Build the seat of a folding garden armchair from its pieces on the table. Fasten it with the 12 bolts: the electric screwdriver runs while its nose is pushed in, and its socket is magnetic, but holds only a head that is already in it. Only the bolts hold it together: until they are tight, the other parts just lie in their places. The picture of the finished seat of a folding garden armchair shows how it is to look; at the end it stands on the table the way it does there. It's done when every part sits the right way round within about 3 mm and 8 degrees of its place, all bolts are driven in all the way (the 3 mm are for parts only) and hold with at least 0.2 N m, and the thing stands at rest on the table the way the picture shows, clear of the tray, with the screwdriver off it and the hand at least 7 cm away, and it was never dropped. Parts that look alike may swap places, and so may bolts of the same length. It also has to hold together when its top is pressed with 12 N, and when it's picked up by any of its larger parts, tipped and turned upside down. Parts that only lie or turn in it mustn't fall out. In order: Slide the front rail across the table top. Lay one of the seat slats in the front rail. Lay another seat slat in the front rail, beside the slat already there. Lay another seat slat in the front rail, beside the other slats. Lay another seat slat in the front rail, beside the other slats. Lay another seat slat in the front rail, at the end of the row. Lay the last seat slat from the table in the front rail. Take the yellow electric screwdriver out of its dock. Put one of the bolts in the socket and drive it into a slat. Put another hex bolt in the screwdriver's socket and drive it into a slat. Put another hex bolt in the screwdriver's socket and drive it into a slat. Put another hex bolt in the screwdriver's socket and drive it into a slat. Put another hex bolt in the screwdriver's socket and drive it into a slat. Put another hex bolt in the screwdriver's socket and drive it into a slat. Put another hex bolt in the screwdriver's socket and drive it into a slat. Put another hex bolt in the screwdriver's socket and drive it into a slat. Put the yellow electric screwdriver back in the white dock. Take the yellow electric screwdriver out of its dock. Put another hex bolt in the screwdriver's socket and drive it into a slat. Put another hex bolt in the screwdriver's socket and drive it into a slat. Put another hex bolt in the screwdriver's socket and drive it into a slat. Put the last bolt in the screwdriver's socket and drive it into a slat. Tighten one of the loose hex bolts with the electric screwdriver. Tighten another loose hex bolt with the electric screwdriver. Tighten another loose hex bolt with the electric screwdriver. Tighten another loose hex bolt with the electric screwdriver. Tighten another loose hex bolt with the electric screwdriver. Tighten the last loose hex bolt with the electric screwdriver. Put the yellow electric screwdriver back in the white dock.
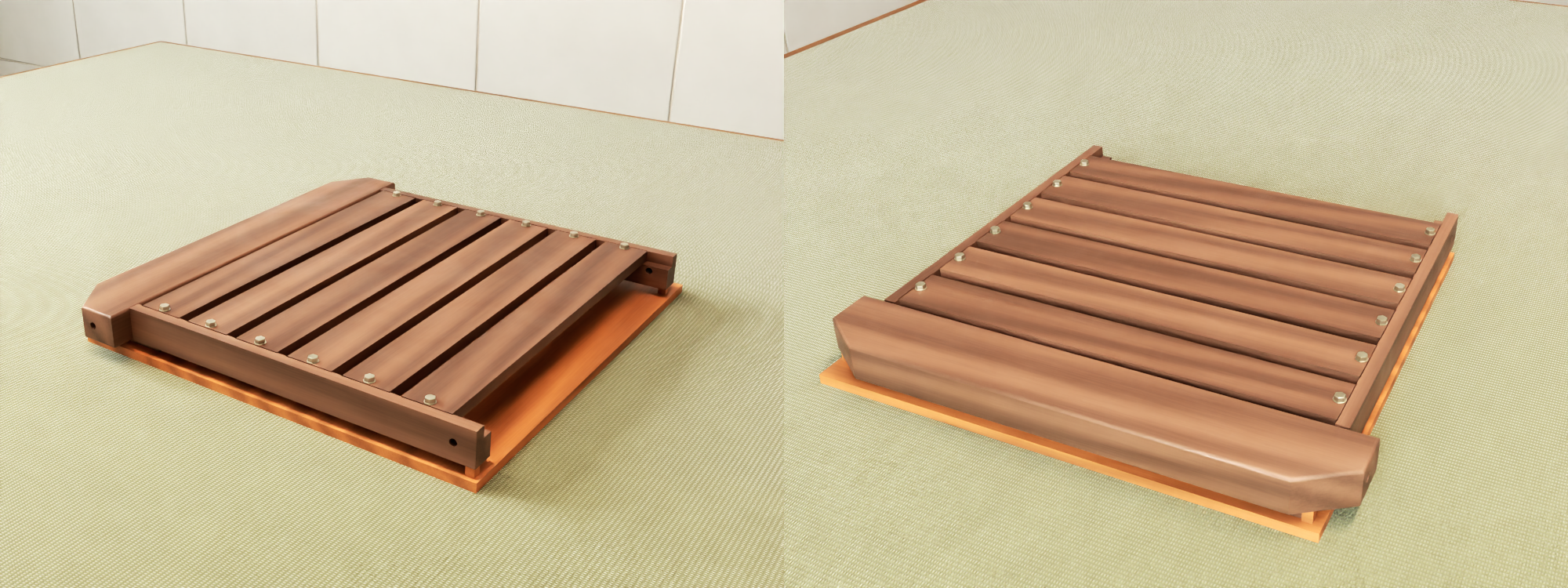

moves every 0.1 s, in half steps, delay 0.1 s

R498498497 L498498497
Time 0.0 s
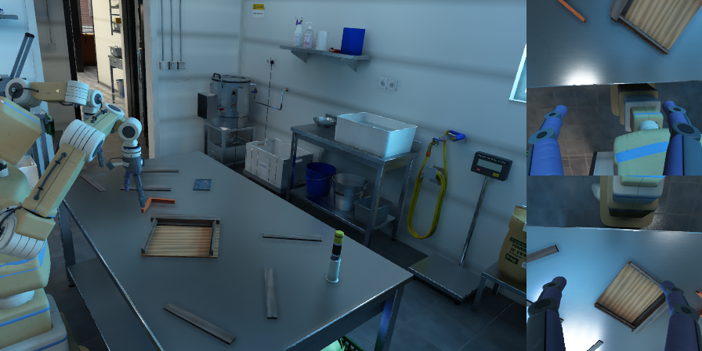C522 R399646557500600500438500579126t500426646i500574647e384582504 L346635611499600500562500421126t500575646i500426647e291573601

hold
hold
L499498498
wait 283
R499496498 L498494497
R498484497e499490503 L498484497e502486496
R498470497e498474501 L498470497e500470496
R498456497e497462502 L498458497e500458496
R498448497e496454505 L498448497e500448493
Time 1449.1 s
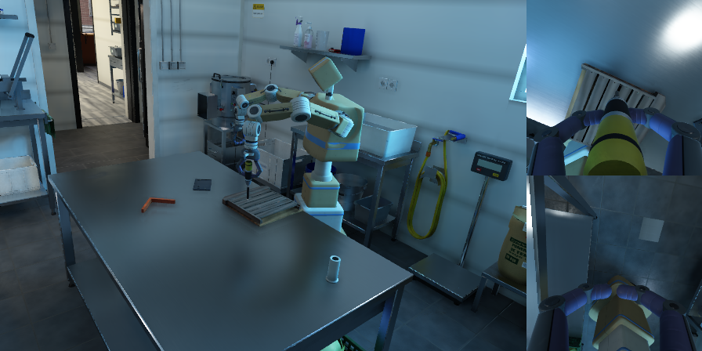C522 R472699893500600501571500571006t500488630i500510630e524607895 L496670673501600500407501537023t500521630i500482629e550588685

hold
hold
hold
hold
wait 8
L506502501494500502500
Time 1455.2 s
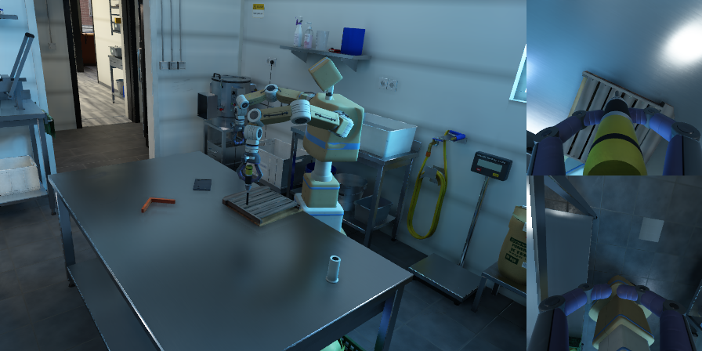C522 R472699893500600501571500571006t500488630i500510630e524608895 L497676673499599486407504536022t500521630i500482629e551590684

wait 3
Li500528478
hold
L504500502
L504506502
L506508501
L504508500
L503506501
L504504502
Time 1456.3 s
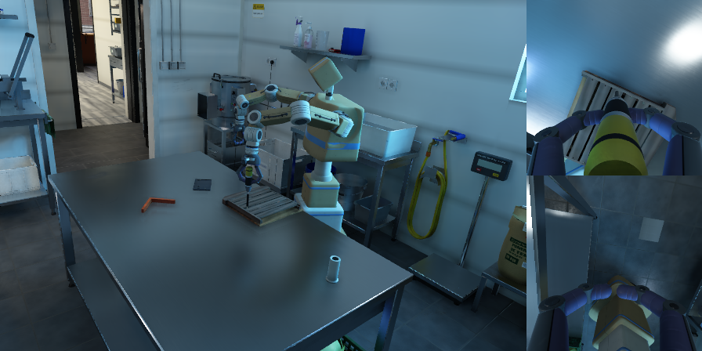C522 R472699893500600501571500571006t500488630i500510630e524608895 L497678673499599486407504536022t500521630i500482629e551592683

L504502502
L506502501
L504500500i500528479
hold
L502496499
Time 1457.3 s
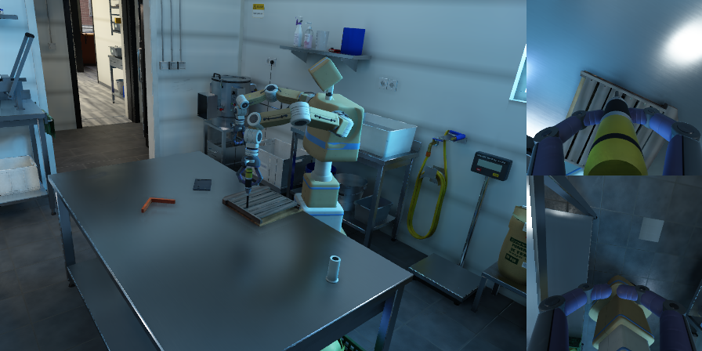C522 R472699893500600501571500571006t500488630i500510630e524608895 L497680673499599486407504536022t500521630i500482629e551593683

L501496502
L500496500
L502494499
L505494497
L506494498
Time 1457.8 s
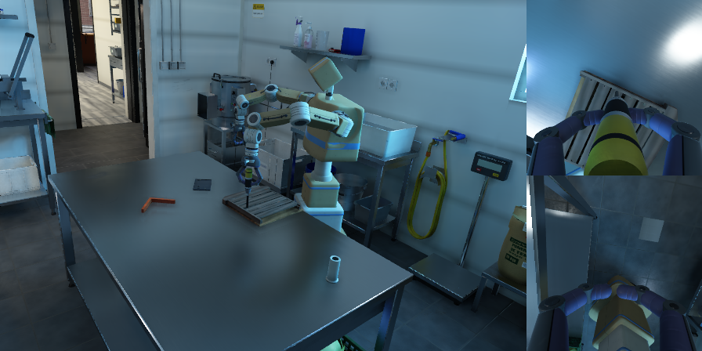C522 R472699893500600501571500571006t500488630i500510630e524608895 L497680673499599486407504536022t500521630i500482629e550593683

L507496503
hold
L504498502
L503498501
hold
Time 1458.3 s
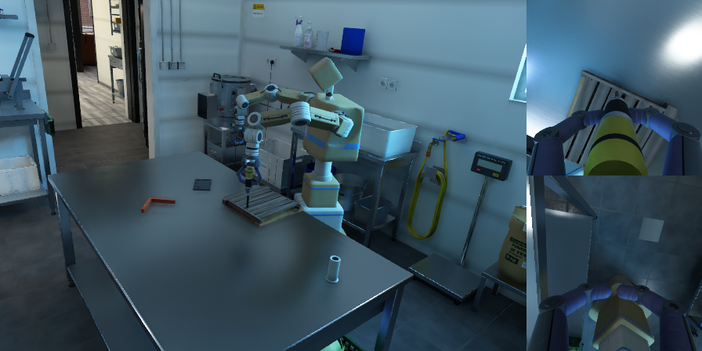C522 R472699893500600501571500571006t500488630i500510630e524608895 L497680673499599486407504536022t500521630i500482629e551592683

L503496501
hold
hold
hold
hold
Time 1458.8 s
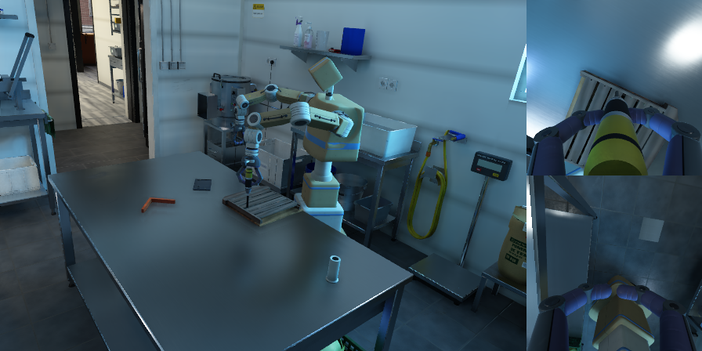C522 R472699893500600501571500571006t500488630i500510630e524608895 L497680673499599486407504536022t500521630i500482629e550593683

hold
hold
hold
hold
hold
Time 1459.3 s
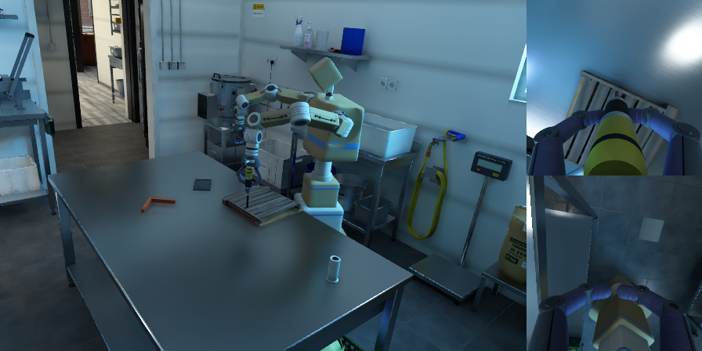C522 R472699893500600501571500571006t500488630i500510630e524608895 L497680673499599486407504536022t500521630i500482629e550593683

hold
hold
hold
hold
hold
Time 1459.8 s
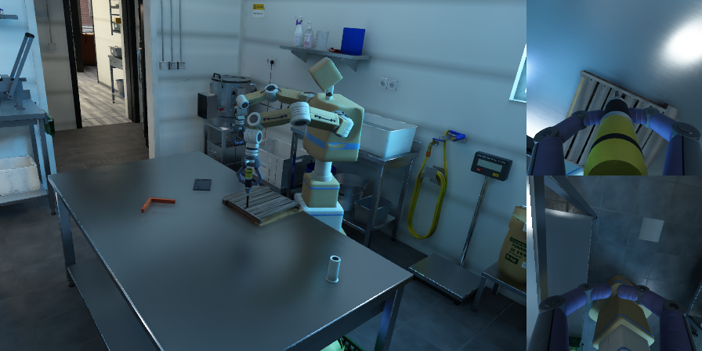C522 R472699893500600501571500571006t500488630i500510630e524608895 L497680673499599486407504536022t500521630i500482629e550593683

hold
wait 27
L503500501
L503502501
L502502503
L502500503
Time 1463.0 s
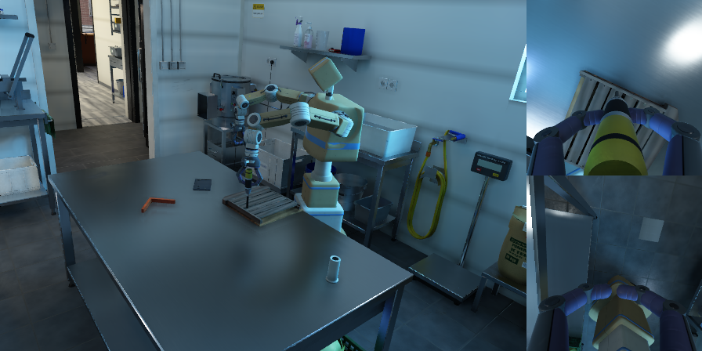C522 R472699893500600501571500571006t500488630i500510630e524608895 L497681673499599487407504536022t500521630i500482629e550593683

L501498502
L501496502
hold
L504498502
hold
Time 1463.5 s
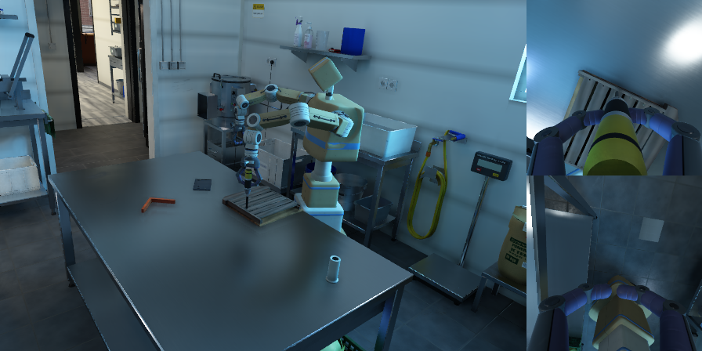C522 R472699893500600501571500571006t500488630i500510630e524608895 L496682674499599486407504536023t500522630i500482629e550594683

L503500501
L503500501
L502500503
hold
hold
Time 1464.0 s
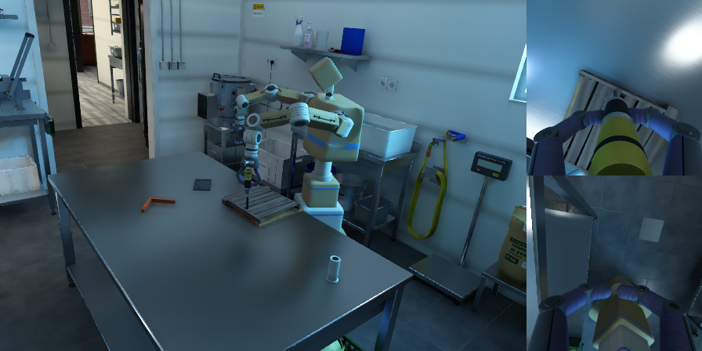C522 R472699893500600501571500571006t500488630i500510630e524608895 L496682674499599486407504536023t500522630i500482629e549594684

hold
L503500498
L505500497
hold
L506498498
L506498498
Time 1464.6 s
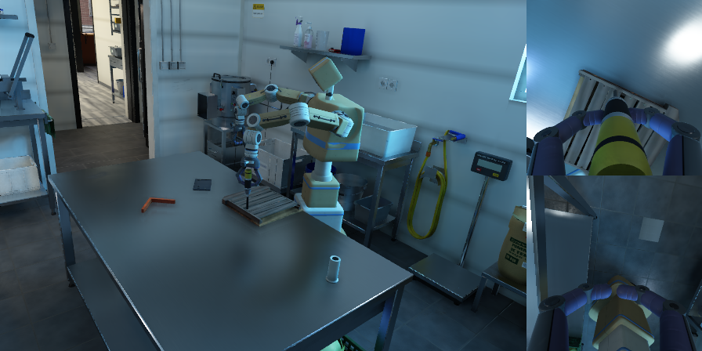C522 R472699893500600501571500571006t500488630i500510630e524608895 L496682674499599486407504536023t500522630i500482629e549594684

hold
L505498497
L503500498
L503500501
hold
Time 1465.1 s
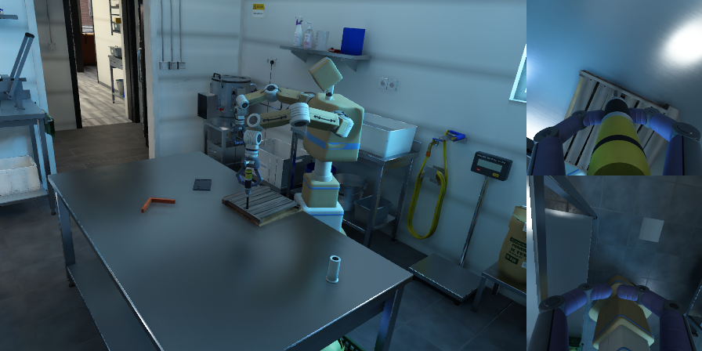C522 R472699893500600501571500571006t500488630i500510630e524608895 L496682674499599486407504536023t500522630i500482629e550594683

L503502501
L503502501i500528480
hold
hold
hold
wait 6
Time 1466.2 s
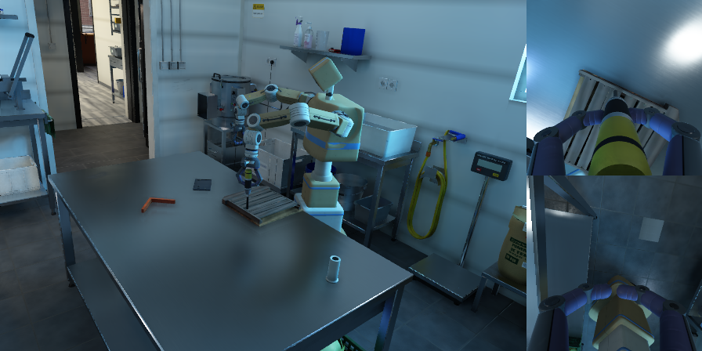C522 R472699893500600501571500571006t500488630i500510630e524608895 L496682674499599486407504536023t500522630i500482629e550594683

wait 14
Lt500481488
hold
hold
hold
hold
hold
hold
hold
hold
hold
hold
hold
hold
hold
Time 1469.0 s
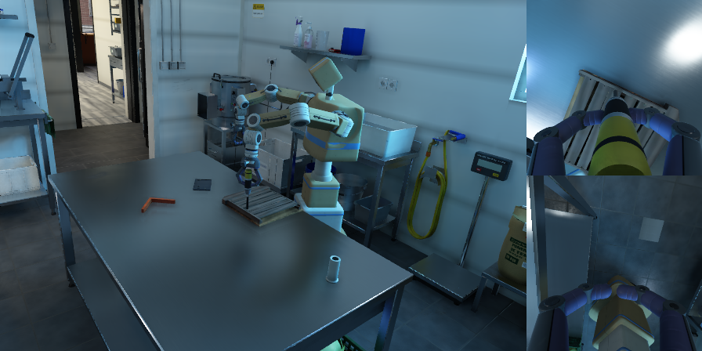C522 R472699893500600501571500571006t500488630i500510630e524608895 L496682674499599486407504536023t500522630i500482629e550594683

hold
Li500528481
hold
hold
hold
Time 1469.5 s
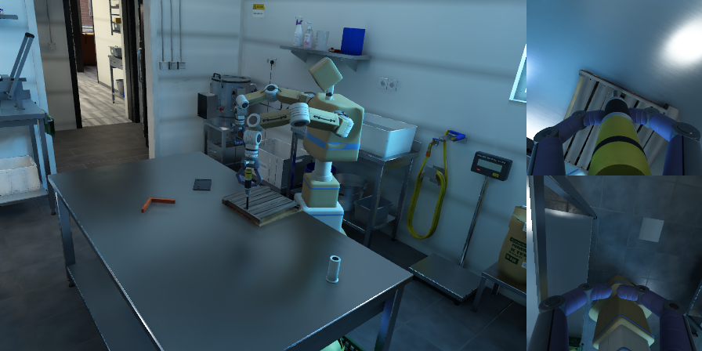C522 R472699893500600501571500571006t500488630i500510630e524608895 L496682674499599486407504536023t500522630i500482629e550594683

hold
L503498501
L503494501
L503494498
L507494496501500502500
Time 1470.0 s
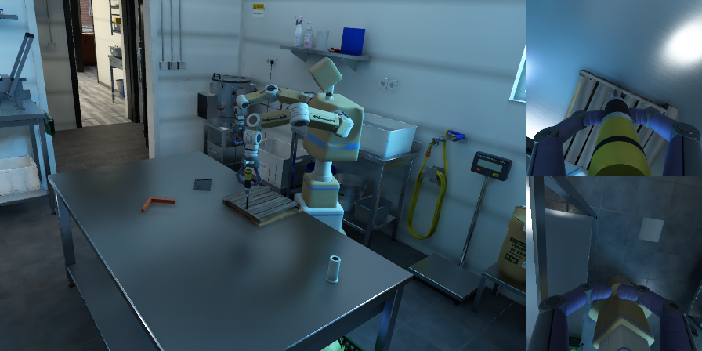C522 R472699893500600501571500571006t500488630i500510630e524608895 L496682674499599486407504536023t500522630i500482629e550594684

L507494496
L505494497502500503500i500528480
hold
L503496501503500501500
hold
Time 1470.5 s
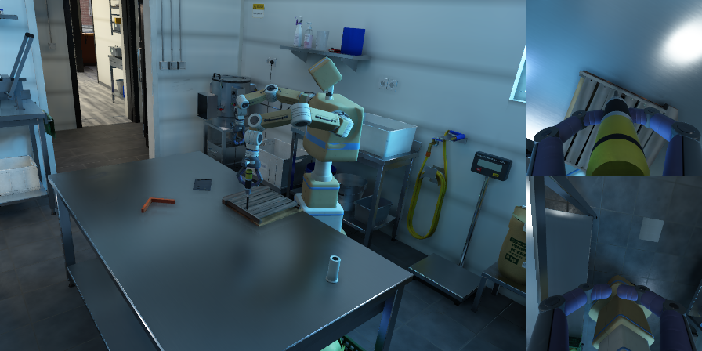C522 R472699893500600501571500571006t500488630i500510630e524607895 L497682673498599488407502536023t500522630i500482629e551593682

L501496502
L501496502501500502500
hold
L502496503
hold
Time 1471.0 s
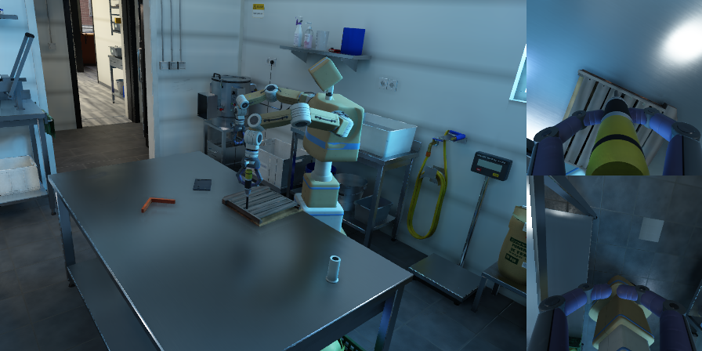C522 R472699893500600501571500571006t500488630i500510630e524608895 L496682673498599489407502536023t500522630i500482629e551594682

L502496503
hold
hold
hold
hold
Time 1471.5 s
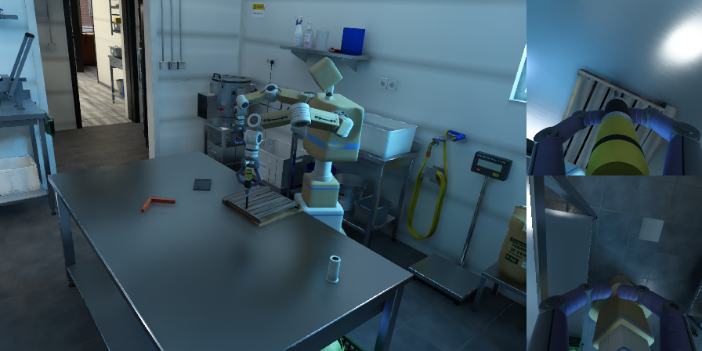C522 R472699893500600501571500571006t500488630i500510630e524608895 L496682674497599489407502536023t500522630i500482629e551594682

hold
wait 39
L504494500
hold
hold
L503496501
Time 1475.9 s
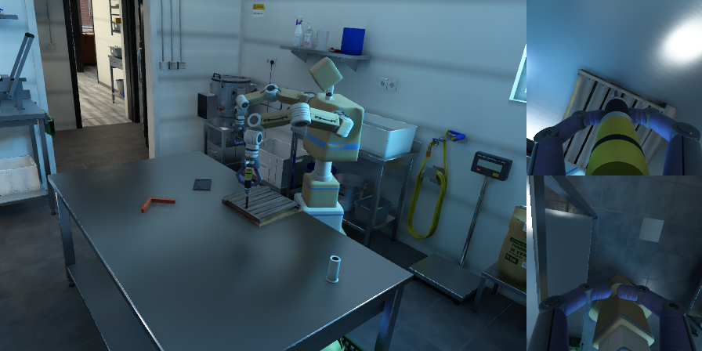C522 R472699893500600501571500571006t500488630i500510630e524608895 L496681674497599489407502536023t500522630i500482629e551593682

hold
L504498502
L504498502
L503498501
Le492514505
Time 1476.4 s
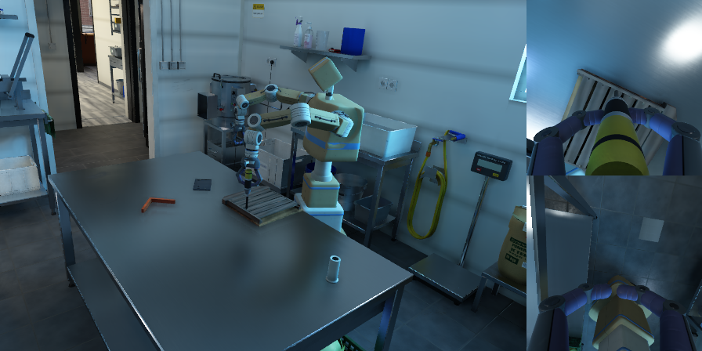C522 R472699893500600501571500571006t500488630i500510630e524608895 L496682674497599489407502536023t500522630i500482629e551594682

L503496501
L504496502
L502496503
L503496501
hold
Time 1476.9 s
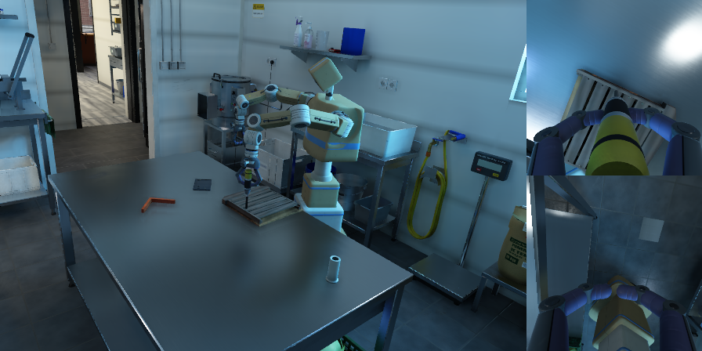C522 R472699893500600501571500571006t500488630i500510630e524608895 L496682674497599489407502536023t500522630i500482629e550595682

L506496498
hold
L506498498
hold
hold
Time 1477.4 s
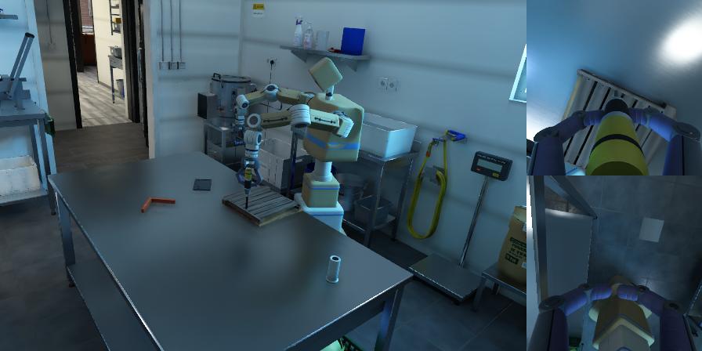C522 R472699893500600501571500571006t500488630i500510630e524608895 L496682674497599489407502536023t500522630i500482629e551595681

L504496500
hold
L503496501
L502498503
hold
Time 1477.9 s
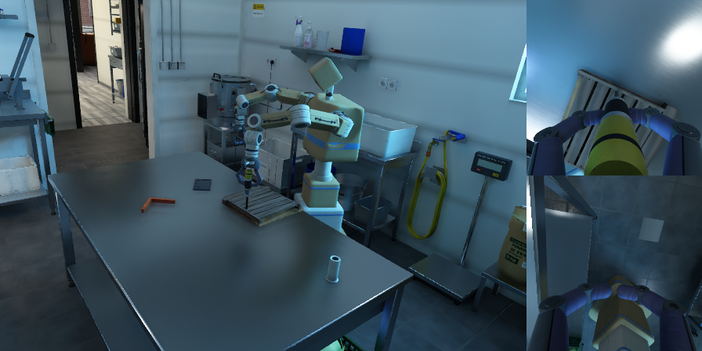C522 R472699893500600501571500571006t500488630i500510630e524608895 L496682674497599489407502536023t500521630i500482629e551595681

hold
hold
hold
hold
hold
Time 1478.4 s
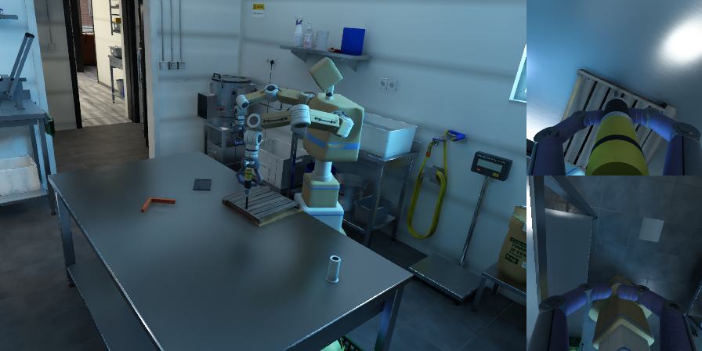C522 R472699893500600501571500571006t500488630i500510630e524608895 L496682674497599489407502536023t500521630i500482629e551595682

hold
hold
hold
hold
hold
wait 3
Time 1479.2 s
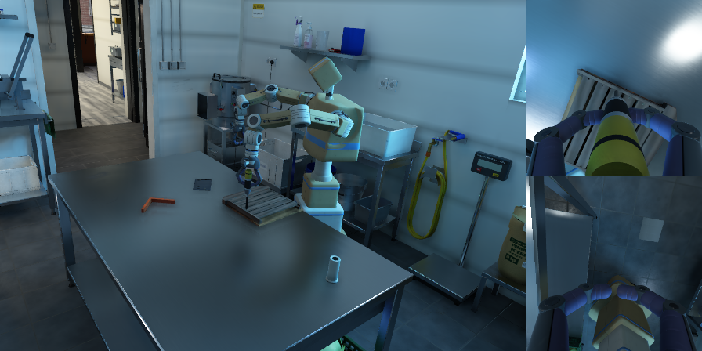C522 R472699893500600501571500571006t500488630i500510630e524608895 L496682674497599489407502536023t500521630i500482629e551595682

hold
hold
hold
hold
hold
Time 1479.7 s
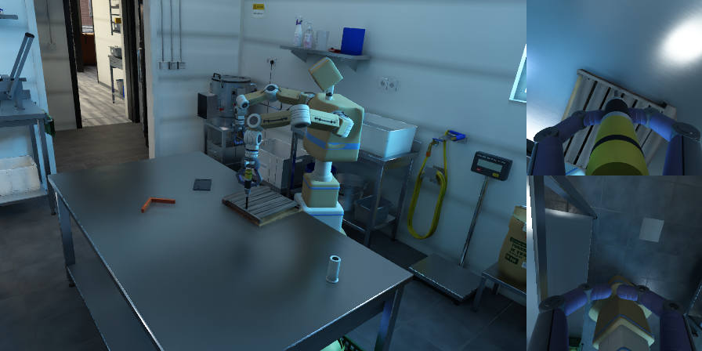C522 R472699893500600501571500571006t500488630i500510630e524608895 L496682674497599489407502536023t500521630i500482629e551595682

hold
hold
hold
hold
hold
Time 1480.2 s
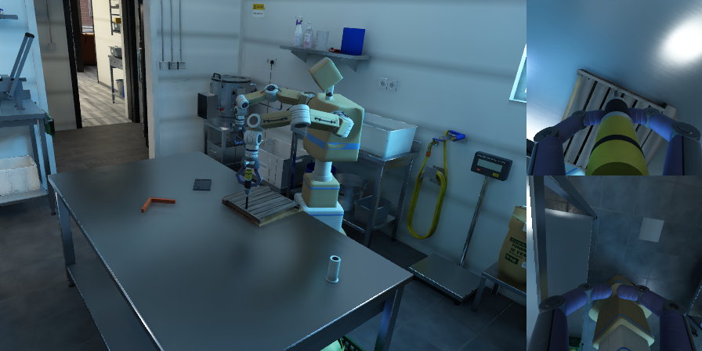C522 R472699893500600501571500571006t500488630i500510630e524608895 L496682674497599489407502536023t500521630i500482629e551595682

hold
hold
hold
hold
hold
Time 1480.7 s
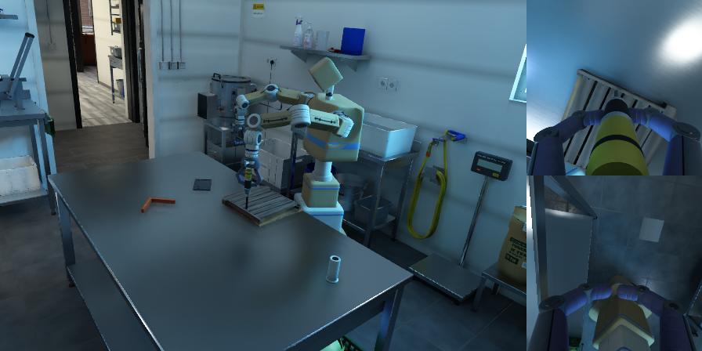C522 R472699893500600501571500571006t500488630i500510630e524608895 L496682674497599489407502536023t500521630i500482629e551595682

hold
hold
hold
hold
hold
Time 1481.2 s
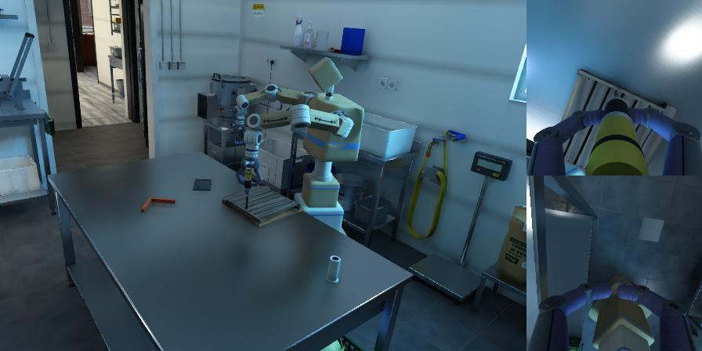C522 R472699893500600501571500571006t500488630i500510630e524608895 L496682674497599489407502536023t500521630i500482629e551595682

hold
hold
hold
hold
hold
hold
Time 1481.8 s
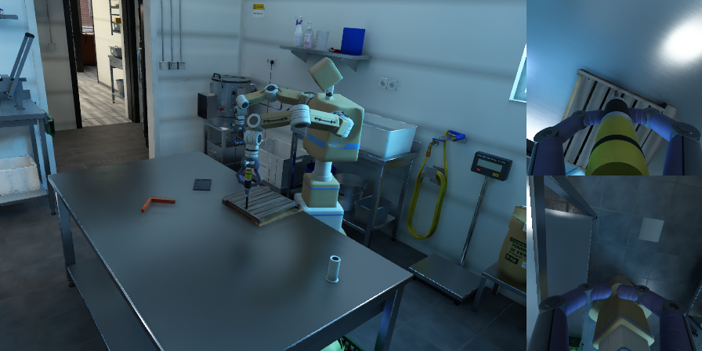C522 R472699893500600501571500571006t500488630i500510630e524608895 L496682674497599489407502536023t500521630i500482629e551595682

hold
hold
hold
Li500528481
L503500501
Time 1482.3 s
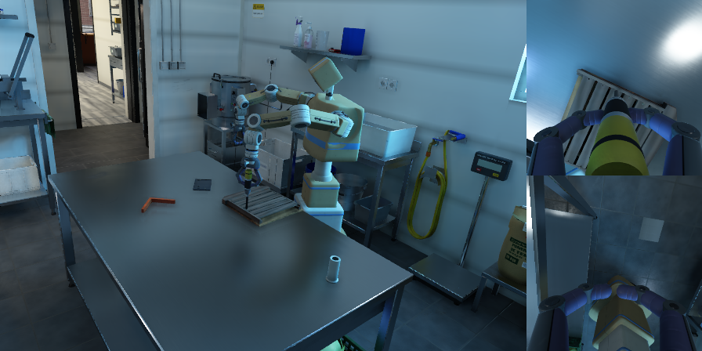C522 R472699893500600501571500571006t500488630i500510630e524608895 L496682674497599489407502536023t500521630i500482629e551595682

L503502501
L503504501
L503504498
L503504498
Lt500481488
